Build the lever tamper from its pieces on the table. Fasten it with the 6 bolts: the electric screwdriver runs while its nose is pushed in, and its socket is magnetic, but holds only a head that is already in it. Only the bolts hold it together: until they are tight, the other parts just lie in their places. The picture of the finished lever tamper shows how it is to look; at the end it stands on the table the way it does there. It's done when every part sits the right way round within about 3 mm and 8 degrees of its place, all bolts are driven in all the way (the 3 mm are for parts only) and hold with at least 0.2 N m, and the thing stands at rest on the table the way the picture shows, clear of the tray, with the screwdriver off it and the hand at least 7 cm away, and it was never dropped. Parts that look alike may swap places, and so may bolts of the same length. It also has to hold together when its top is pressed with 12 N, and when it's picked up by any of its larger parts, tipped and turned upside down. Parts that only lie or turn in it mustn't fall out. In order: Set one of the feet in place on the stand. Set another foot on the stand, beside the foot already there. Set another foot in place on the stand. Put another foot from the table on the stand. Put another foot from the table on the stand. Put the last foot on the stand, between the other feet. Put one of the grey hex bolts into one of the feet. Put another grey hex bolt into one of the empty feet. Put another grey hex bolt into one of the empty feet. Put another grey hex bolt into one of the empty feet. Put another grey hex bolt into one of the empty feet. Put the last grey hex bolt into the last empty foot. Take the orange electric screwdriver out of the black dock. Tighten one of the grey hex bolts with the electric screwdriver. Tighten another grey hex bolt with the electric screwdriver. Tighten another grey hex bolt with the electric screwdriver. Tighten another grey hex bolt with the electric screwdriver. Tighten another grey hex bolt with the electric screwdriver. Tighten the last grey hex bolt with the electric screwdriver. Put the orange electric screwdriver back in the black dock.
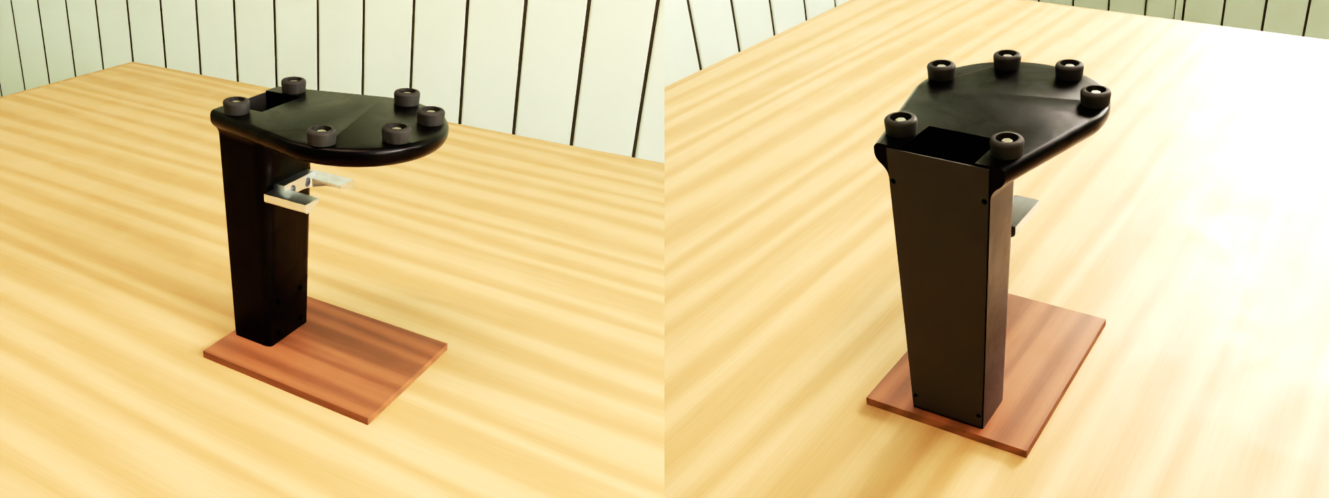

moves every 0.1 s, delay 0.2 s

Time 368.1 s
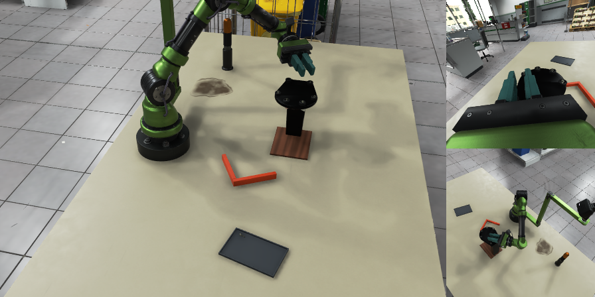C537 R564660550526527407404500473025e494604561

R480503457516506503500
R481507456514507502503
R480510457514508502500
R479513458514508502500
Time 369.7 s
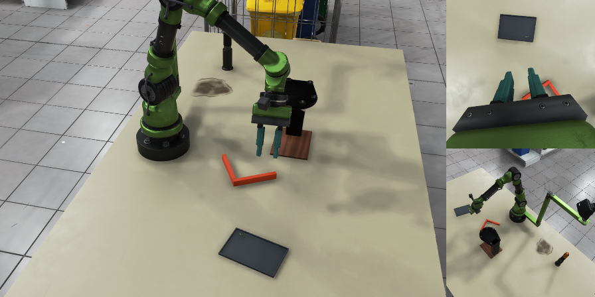C537 R530687480490591461403499523032e476597533

R484530468512509496500
R484531471511508495500
R485530472510507495500
R486529473509506495503
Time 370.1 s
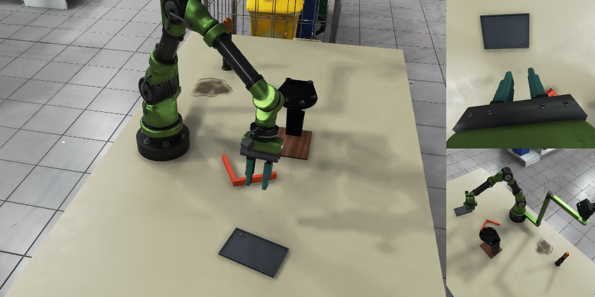C537 R523699465491598480407499536032e480602519

R487527475508505496494
R488524480507504496500
R491520485506503497500
R493515489504502498500
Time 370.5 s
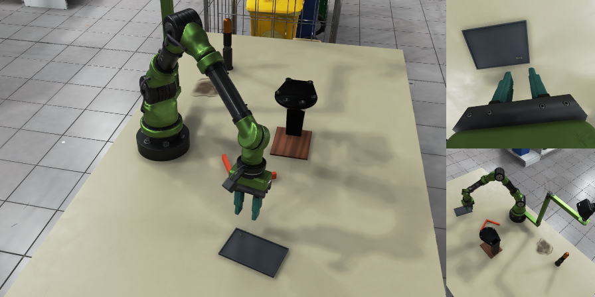C537 R517712454496600494410499544029e479610506

R495510493502502498500
R497506496501501499500
hold
hold
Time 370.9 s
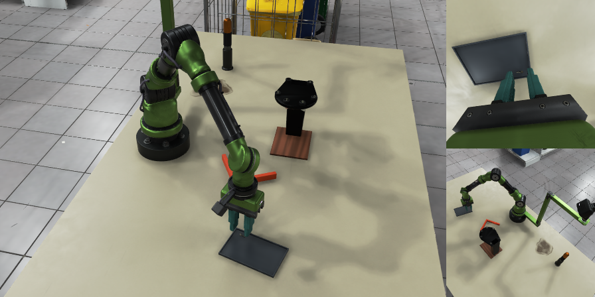C537 R514718449500600500412500547029e478614500

hold
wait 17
R500500499500500500503
R500501500
R500503500500500500497
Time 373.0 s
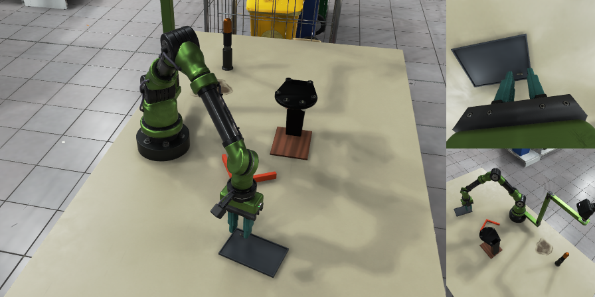C537 R514718449500600500412499547029e479614500

R501505499500500500497
R501506498
R501506499
R501507500
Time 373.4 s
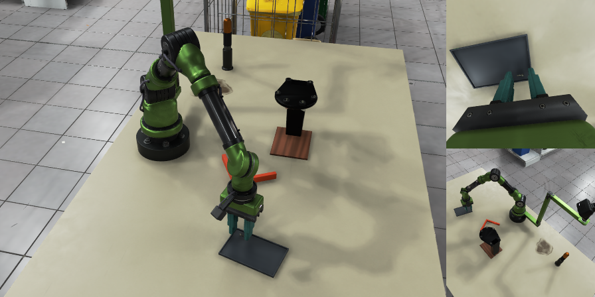C537 R514720449499600500412499547032e479615499

R500507500500500500497
R500505500
R501503500
hold
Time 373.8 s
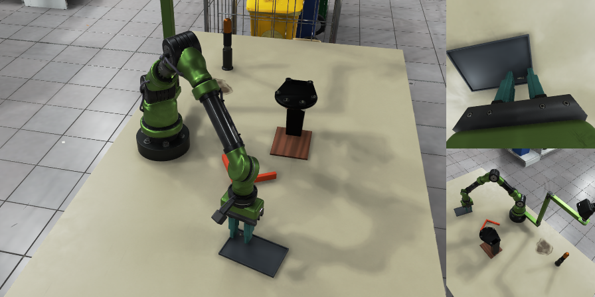C537 R515722449499600500412499547029e480616498

R502503500500500499497
hold
R503502499499500499497
hold
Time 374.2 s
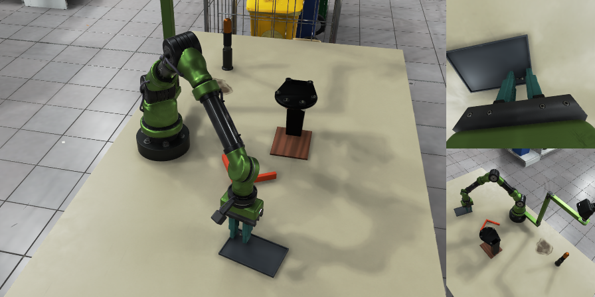C537 R514722449499600501412498548024e480616498

R503503499499499498497
hold
R501501499499500499497
hold
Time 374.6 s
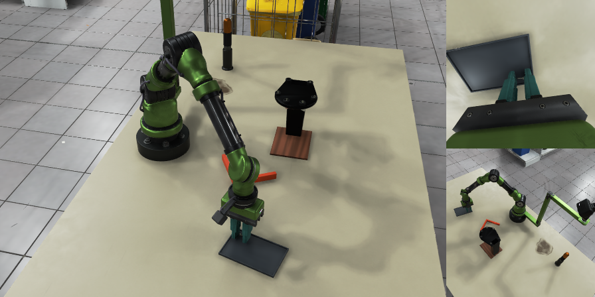C537 R515723449499600501412499547019e480617498

R500500500500500500497
hold
R500500500500500500497
hold
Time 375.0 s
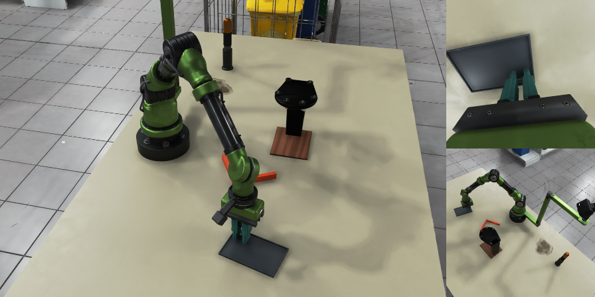C537 R515723449500600500412500547014e480617498

R500500500500500500497
hold
R500500500500500500497
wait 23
R500499500
R500497500
R500494499
R500492497
R501494493
R502499490
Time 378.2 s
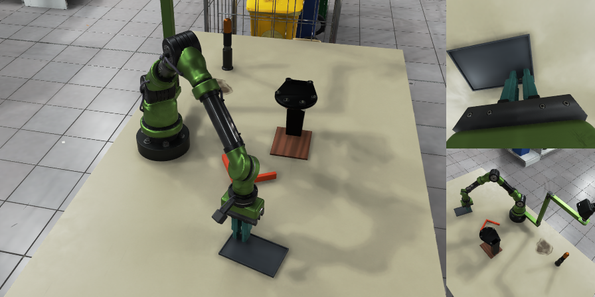C537 R515721448500600500412500547014e479616499

R501504491
R500507495
R501507498
R501504499500500500510
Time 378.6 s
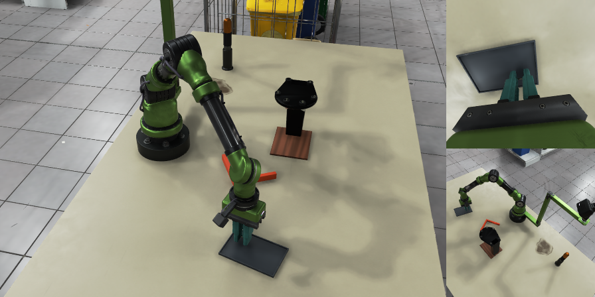C537 R515722445500600500412499547014e480618496

R501502500
hold
hold
hold
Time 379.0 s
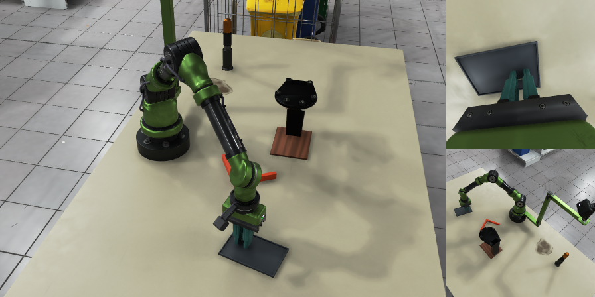C537 R516723445500600500412499547024e480619496

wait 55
R500498500
R499496500
R499493500500503500500
R499492500500507500500
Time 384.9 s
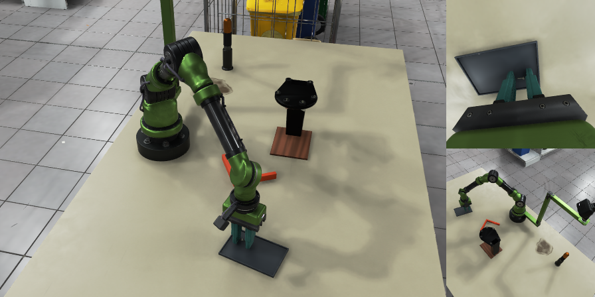C537 R516722445500600500412500547024e480619496

R499494501500515500500
R497497501500523500500
R497499502500529500500
R497499503500532500500
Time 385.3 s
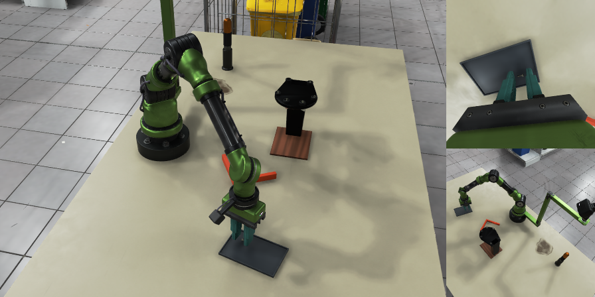C537 R515720445500600500424500565024e481617498

R497499503500534500500
R498499503500534500503
R499499503500534500500
R499499503500534500500
